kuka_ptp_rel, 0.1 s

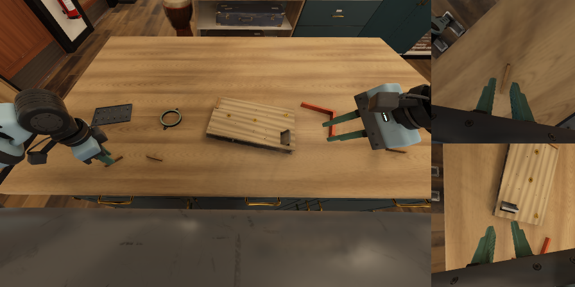R joints 135 82 -97 136 -88 68 -52, 421 -282 175, 32 31 -90, 89 22 39, 27. L joints 93 73 -72 124 78 -87 -1, 406 347 42, 0 0 -100, 77 63 0, 24. Torso joints 353. Base. Camera 200 1 478, 51 1 -86, 1 -100 0

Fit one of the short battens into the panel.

L: PTP_REL {A1 -0.30, A2 -0.10, A3 -0.15, A4 -0.29, A5 -0.32, A6 0.34, A7 -0.15}
